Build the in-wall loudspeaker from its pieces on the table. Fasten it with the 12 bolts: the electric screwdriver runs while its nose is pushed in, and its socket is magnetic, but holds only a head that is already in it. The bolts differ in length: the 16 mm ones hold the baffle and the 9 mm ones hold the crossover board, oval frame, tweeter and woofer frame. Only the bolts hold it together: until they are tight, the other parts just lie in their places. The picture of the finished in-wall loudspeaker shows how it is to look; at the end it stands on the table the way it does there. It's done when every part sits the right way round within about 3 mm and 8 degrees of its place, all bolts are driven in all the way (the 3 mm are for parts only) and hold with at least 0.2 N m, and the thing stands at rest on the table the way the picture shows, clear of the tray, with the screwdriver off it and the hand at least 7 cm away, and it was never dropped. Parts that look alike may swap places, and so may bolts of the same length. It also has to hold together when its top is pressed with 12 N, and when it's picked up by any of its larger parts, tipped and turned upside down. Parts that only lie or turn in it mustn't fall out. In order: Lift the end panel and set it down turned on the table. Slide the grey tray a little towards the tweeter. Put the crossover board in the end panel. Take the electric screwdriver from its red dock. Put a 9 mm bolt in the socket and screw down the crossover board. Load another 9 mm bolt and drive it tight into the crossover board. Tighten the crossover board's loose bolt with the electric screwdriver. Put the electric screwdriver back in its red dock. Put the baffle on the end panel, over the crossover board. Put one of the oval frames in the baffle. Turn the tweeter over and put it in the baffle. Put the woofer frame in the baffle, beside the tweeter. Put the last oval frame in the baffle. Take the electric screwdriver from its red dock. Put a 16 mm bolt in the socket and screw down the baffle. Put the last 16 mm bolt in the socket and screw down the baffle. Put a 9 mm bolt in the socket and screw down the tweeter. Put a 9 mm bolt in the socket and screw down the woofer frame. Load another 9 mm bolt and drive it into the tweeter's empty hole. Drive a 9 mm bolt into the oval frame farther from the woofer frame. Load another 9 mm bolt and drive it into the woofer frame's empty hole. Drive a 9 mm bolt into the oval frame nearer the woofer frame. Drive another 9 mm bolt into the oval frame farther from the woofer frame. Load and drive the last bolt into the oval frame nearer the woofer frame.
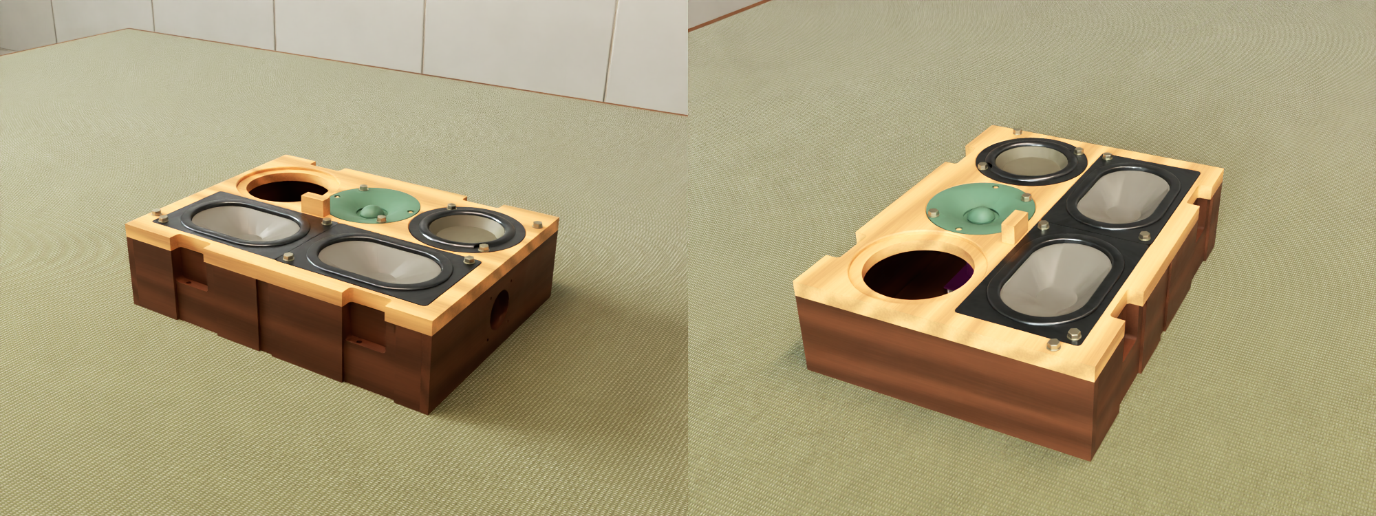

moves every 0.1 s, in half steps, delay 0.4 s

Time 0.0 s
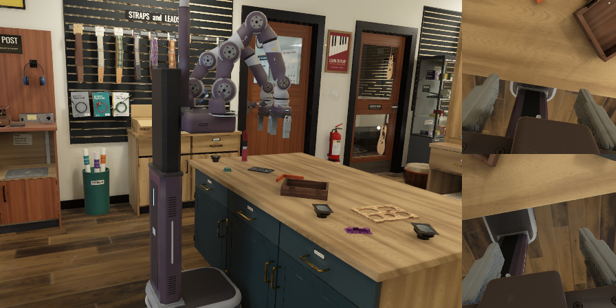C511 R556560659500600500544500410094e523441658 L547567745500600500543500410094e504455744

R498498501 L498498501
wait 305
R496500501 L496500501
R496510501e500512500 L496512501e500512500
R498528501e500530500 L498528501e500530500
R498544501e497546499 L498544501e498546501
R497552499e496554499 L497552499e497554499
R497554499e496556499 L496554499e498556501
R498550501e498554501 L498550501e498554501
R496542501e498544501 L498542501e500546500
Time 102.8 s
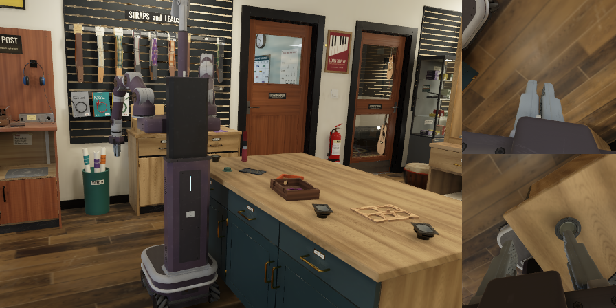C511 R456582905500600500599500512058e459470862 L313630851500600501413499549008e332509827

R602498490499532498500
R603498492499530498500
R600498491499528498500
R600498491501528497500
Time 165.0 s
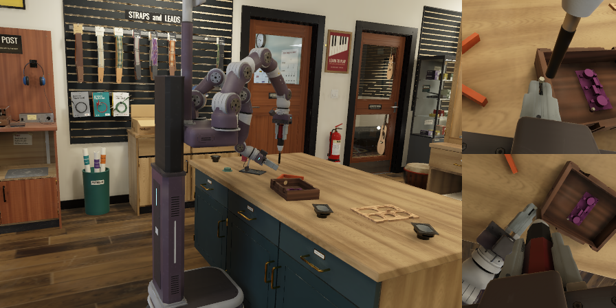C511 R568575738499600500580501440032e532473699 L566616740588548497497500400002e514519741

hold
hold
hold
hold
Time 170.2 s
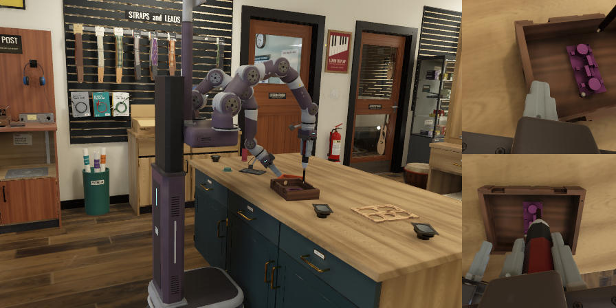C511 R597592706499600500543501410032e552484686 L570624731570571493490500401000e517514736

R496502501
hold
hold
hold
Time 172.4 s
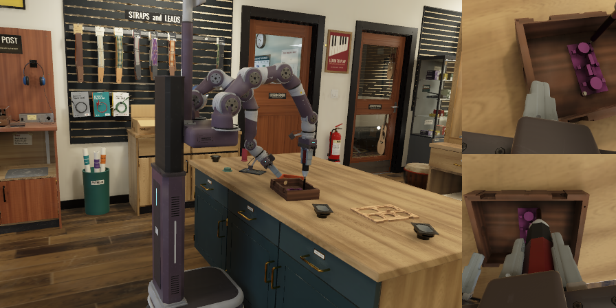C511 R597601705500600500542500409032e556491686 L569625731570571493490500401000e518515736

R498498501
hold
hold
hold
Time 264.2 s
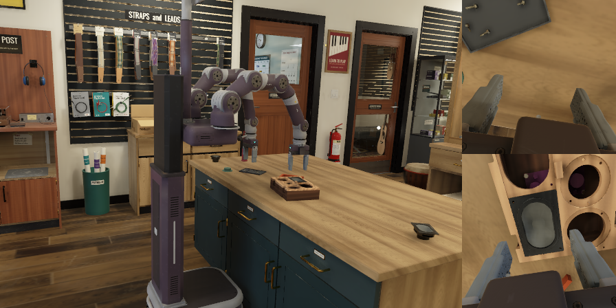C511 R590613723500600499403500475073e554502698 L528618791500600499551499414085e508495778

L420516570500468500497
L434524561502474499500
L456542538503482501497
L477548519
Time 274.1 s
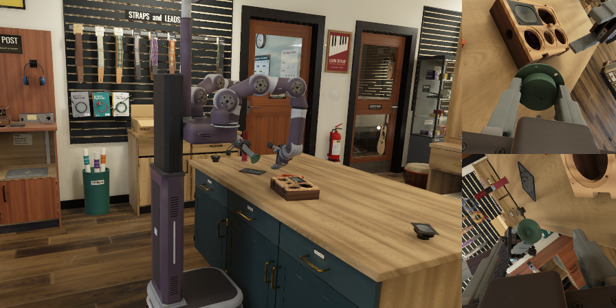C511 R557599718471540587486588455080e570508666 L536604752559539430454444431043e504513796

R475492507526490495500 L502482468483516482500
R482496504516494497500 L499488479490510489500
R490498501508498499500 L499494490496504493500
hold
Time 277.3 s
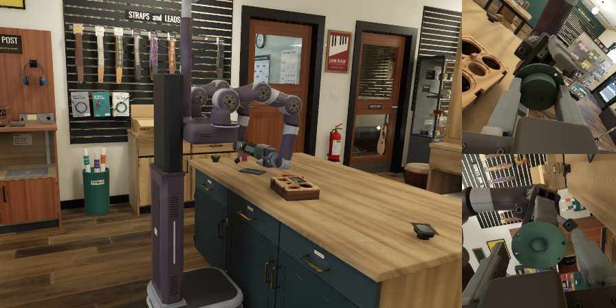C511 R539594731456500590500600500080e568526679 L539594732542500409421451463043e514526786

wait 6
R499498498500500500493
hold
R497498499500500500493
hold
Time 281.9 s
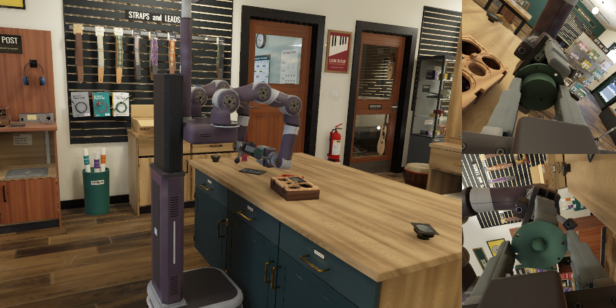C511 R539595732456500590500600500065e568526680 L539594733542499409421451463043e514526786

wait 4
L494500506
L487500519
R499500496 L482498534
R502500493 L477498544
R506500492497502497500 L480500534
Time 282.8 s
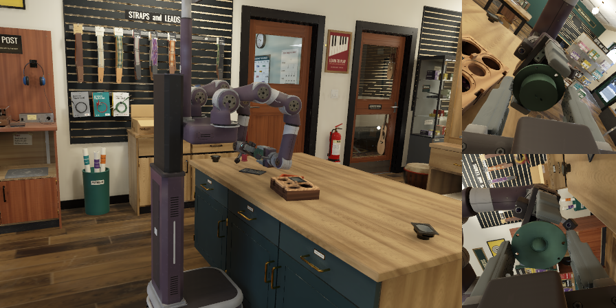C511 R539595732456500590500600500065e568526680 L539594732542499409421451464062e515526786

R511502490490506495500 L489500517
R519506487483508493500
R526512483476512491500
R533514480468514488500
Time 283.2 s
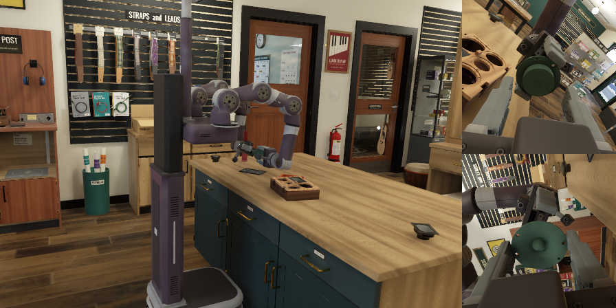C511 R540595731456500590500600500065e568527679 L535595740542500409421451463062e510526791

R538516476463514485500
R542516473461514484500
R543518471459514485500
R545518470457512485500
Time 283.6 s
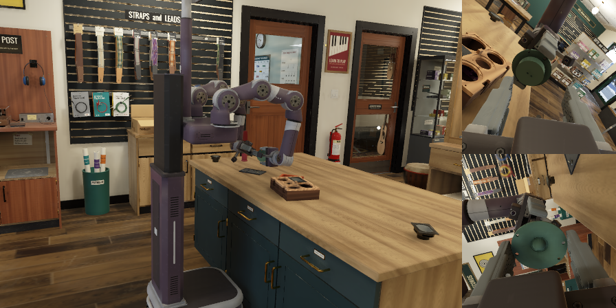C511 R544597728463515592505599486065e569521675 L535595741542500409421451463062e509526793

R546518467458510483500
R548518467457510481500
R548518467457508481500
R548516467457508481500
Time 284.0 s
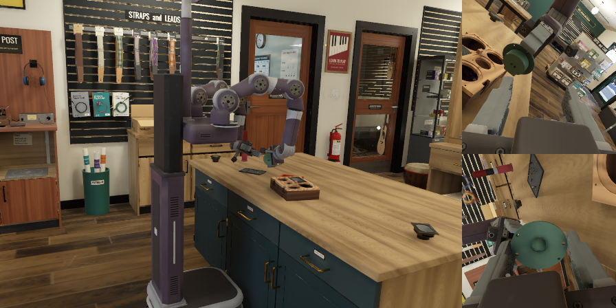C511 R553601722476544586512590458065e568508672 L535595741542500409421451464062e509526793

R550516466459508478500
R550516466459506478500
R549516464460506476500
R551514464461506473500
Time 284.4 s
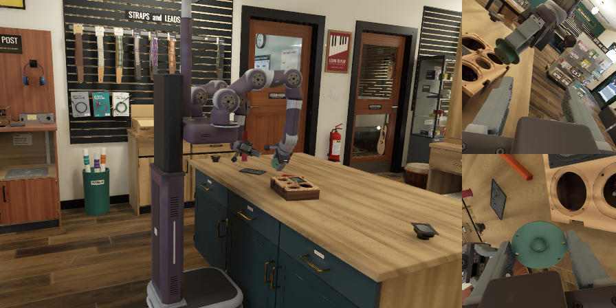C511 R564605715488570570519571432065e565497672 L535595741542500409421451463062e509526793

R553512463461506471500
R553510463461506471500
R552510465462506471500
R527506480463504485500
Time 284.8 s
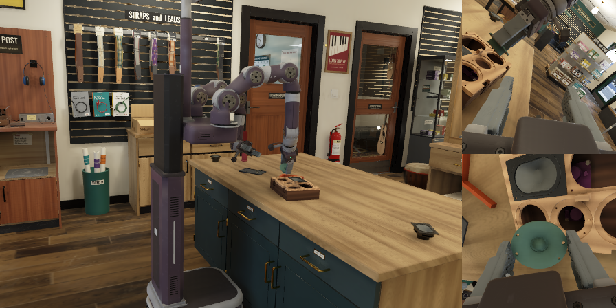C511 R574609708504588548525545414065e561490676 L535595741542500409421451463062e509526793

R494500500465502508500
R481496517474502517500
R481500517484500516500
R480504511491500511500
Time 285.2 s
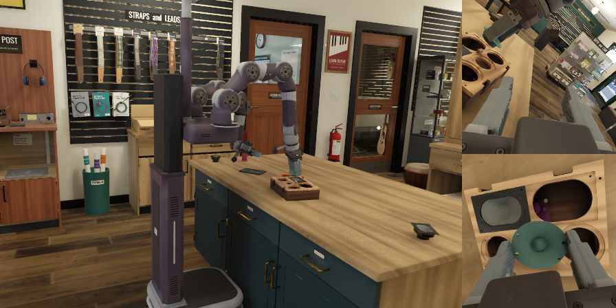C511 R584611701521594526527520406065e555489680 L535595741542500409421451463062e509526793

R480504505493500511500
R479504507494500513500
R476504510496500514500
R479510513498500513500
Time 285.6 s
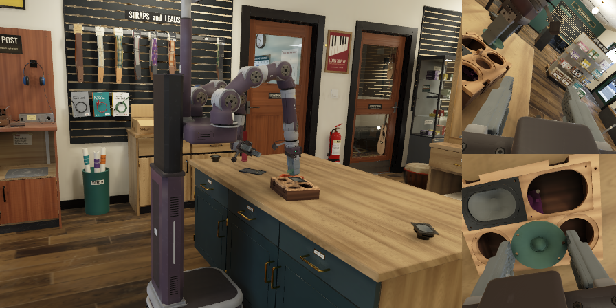C511 R582611703513599506525502403065e556488689 L535595741542500409421451463062e509526793

R484532510497498510500
R491546505496500508500
R496544499
R499528498
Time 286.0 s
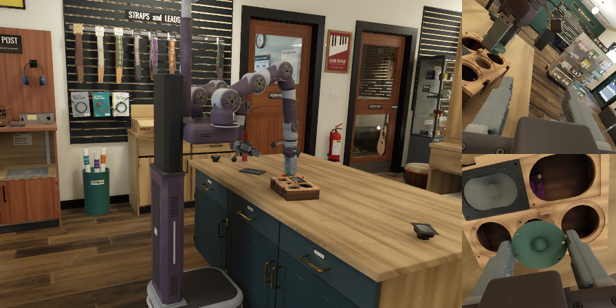C511 R577612704504600502524501403065e557488693 L535595741542500409421451463062e509526793

hold
hold
R497498499
hold
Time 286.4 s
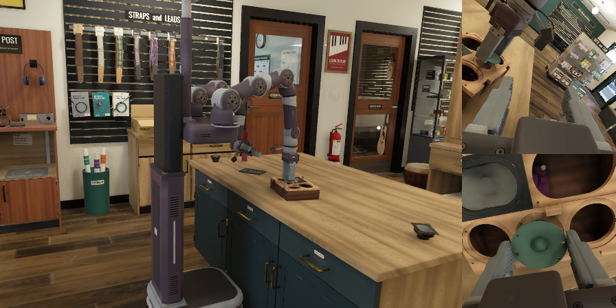C511 R576621706499600499524500403065e559496696 L535595741542500409421451463062e509526793

hold
hold
hold
hold
hold
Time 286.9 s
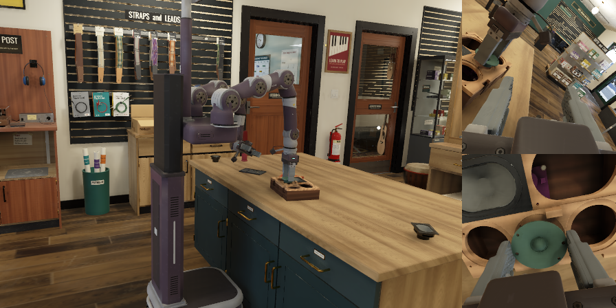C511 R576622706500600500524500403065e560497696 L535595741542500409421451463062e509526793

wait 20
R497500499
R497504499
R499506498
R499506498
R499504498
hold
hold
hold
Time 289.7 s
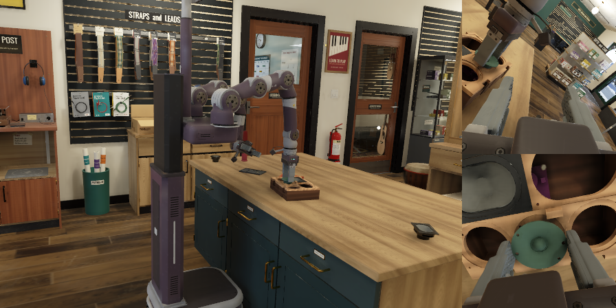C511 R576623706500600500524500403065e560498696 L535595741542500409421451463062e509526793

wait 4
R497502499
R497508499
R499510498
R499508498
R497506499
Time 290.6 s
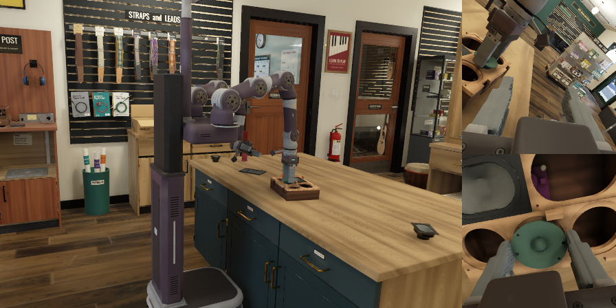C511 R576624705500600500524500403065e560499696 L535595741542500409421451463062e509526793

hold
hold
hold
hold
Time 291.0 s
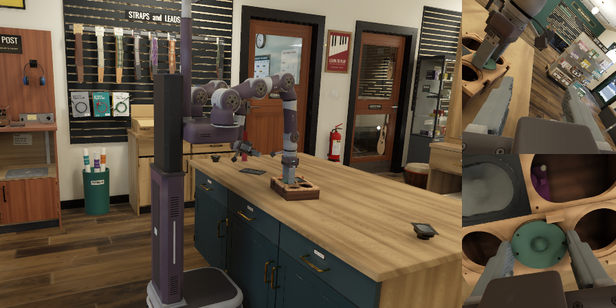C511 R576626705500600500524500403065e561501696 L535595741542500409421451463062e509526793

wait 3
R500498500500498500514
R500498500500498500504
R499498498500500500493
hold
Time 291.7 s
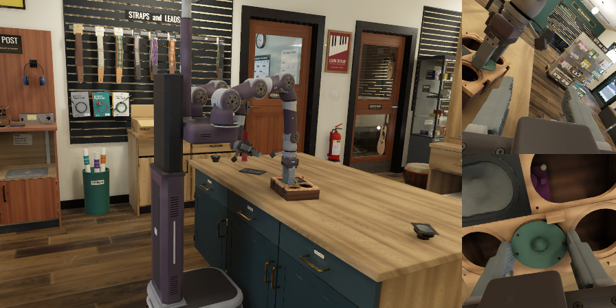C511 R576626705500600500524500403065e561501696 L535595741542500409421451463062e509526793

hold
R497500499500500500497
hold
hold
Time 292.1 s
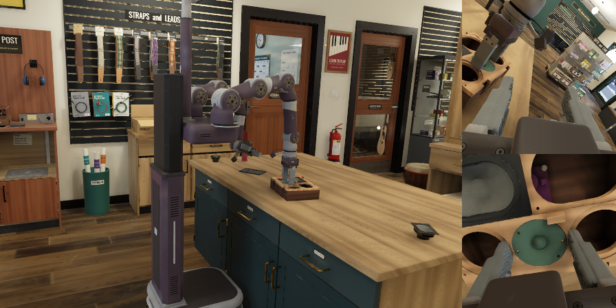C511 R576626705500600500525500403073e561501696 L535595741542500409421451463062e509526793

hold
hold
hold
hold
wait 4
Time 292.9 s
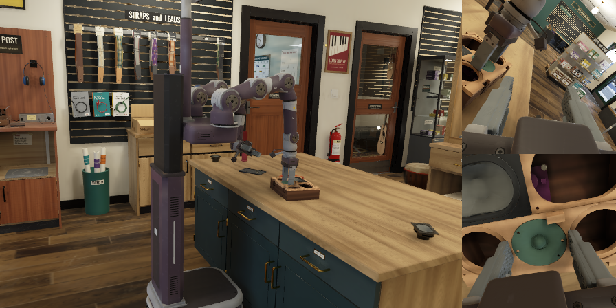C511 R576626705500600500525500403070e561501696 L535595741542500409421451463062e509526793

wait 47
L499498498
R499498498 L499498498500500500527e492502490
R499488498 L498502507501496504500
R500472500 L496506520506490511500
R498456501 L493512536512482517500
R498448501 L492516551514476523500
R497454499 L492522562516470528500
R499466498 L490526571517466532500
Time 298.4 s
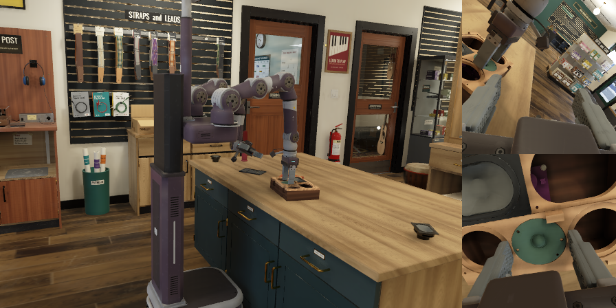C511 R576625705499600500525500403070e561500696 L535595742544501410423449462089e507526792

R499480498 L489528580519464536500
R499490498 L488528582517464538500
L485530587517464538500
L484530590517464538500
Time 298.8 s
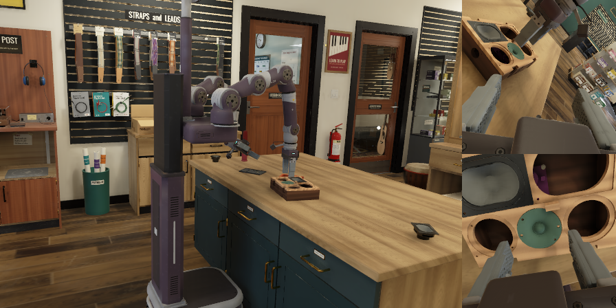C511 R576615706500600500525500403070e558492695 L533599754559519421442442443089e500521799

L484530594516464541500
L482530595516462541500
L479530600517462538500
L478530603519462536500
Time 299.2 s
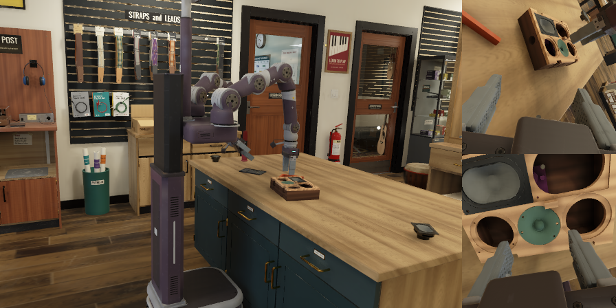C511 R576614706500600500525500403070e557490694 L531606772568544442475439424089e491512804

L476530603521460535500
L475532606522460535500
L474530608524458532500
L476528610524458528500
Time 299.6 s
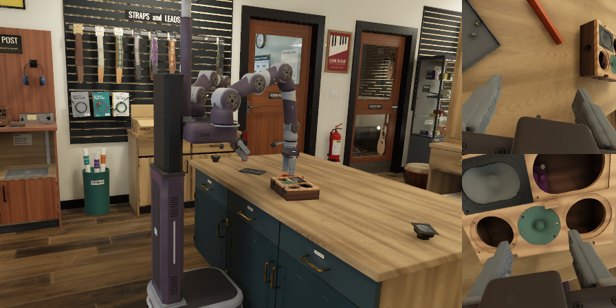C511 R576614706499600499525500403070e557490694 L527612793565568467513447416089e486504806

L475528612527456524500
L473526613529456522500
L470522610528456520500
L467518608527454516500
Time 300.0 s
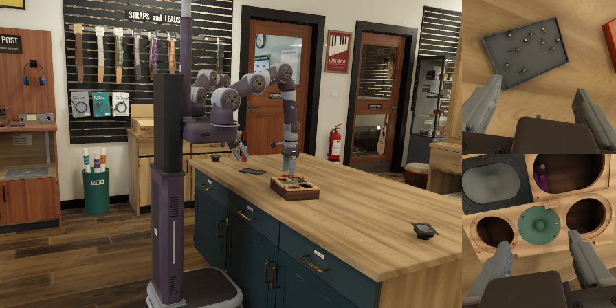C511 R576614706500600499525500403070e557490695 L521619815553585496548466419089e485502806

L460512605522452514500
L450504600514450510500
L441494594502448506500e475526502
L434484586491448499500
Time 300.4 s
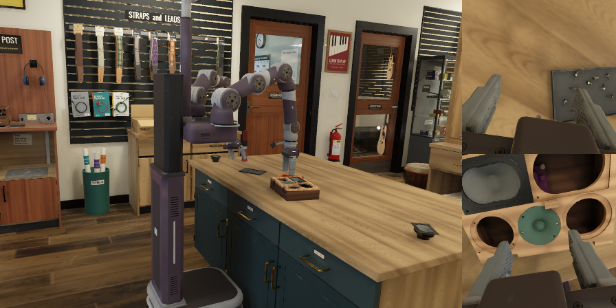C511 R576614706500600499525500403070e557490694 L517624836539589522572485432089e485506805

L427478578487448500500e462516511
Re506496504 L420472574485450505500
L413474572484450508500
L418468575483450506500
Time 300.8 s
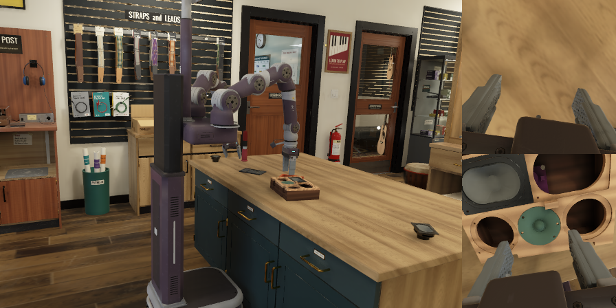C511 R576614706500600499525500403070e557490694 L505626859520589541594495465089e481512805

L423484566483450506500
L431488564485452505500
R499498498 L448514545489466504500
L472540522496482501500
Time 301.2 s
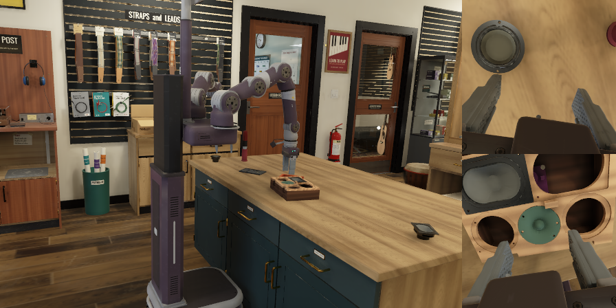C511 R576613706499600499525500403070e556490694 L489621874504594534600495501089e474514809

L490548508501492502500
L497538503e501554496
Re506500504 L500522500
hold
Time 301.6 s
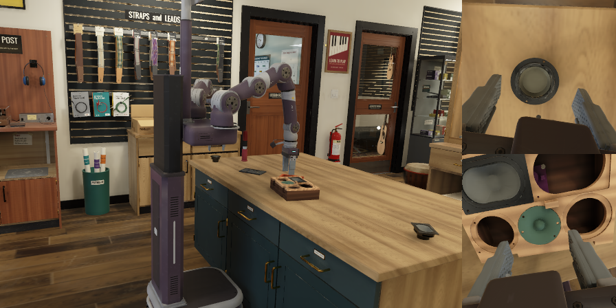C511 R576613706500600499525500403070e557490694 L476620885493597523596499529089e469524816

hold
hold
hold
hold
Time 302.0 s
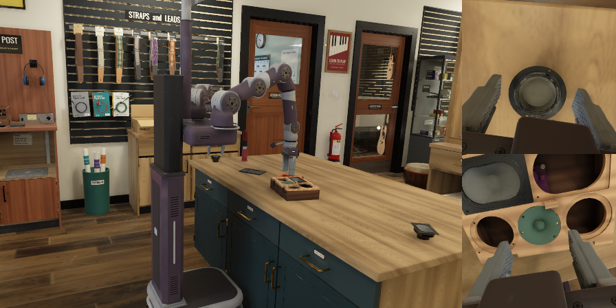C511 R576613706499600499525500403070e557490694 L475629886492597523595500533089e468535816

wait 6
L499500496
L498504494
L499508496499500498500
L499508496
L499506496
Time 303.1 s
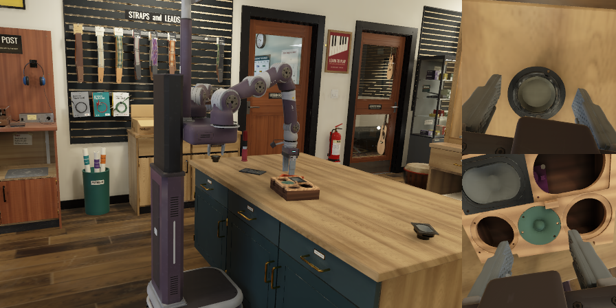C511 R576614706500600499525500403070e557490694 L475629886492597523595500532089e468535816

hold
hold
hold
L499498498
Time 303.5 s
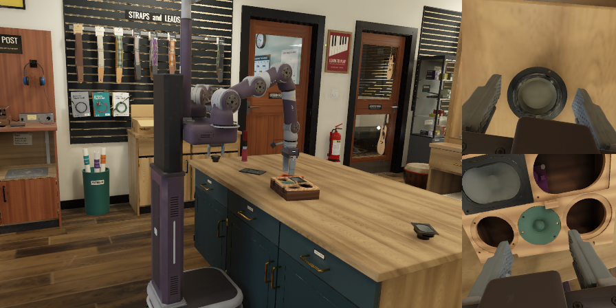C511 R576614706500600499525500403070e557490694 L475631886492597523595500532089e468537816

hold
hold
hold
L499496498500500500494
hold
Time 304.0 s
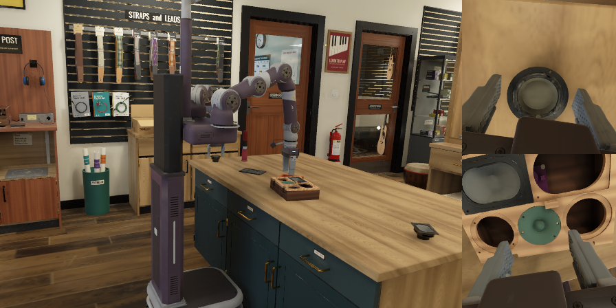C511 R576614706500600499525500403070e557490694 L475632886493597523595500532089e468537816

L499496496500500500494
hold
L499498498500500500494
hold
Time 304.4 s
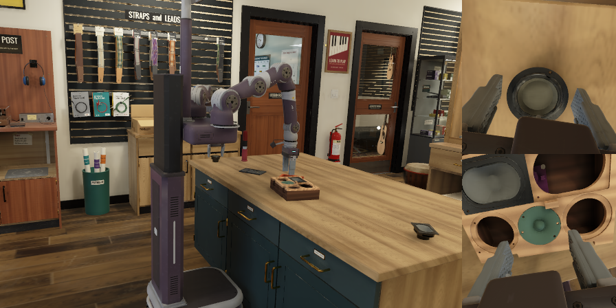C511 R576614706500600499525500403070e557490694 L475632886493597523595500532083e468538816

L499498498502500499494
hold
hold
L499498498500500500500
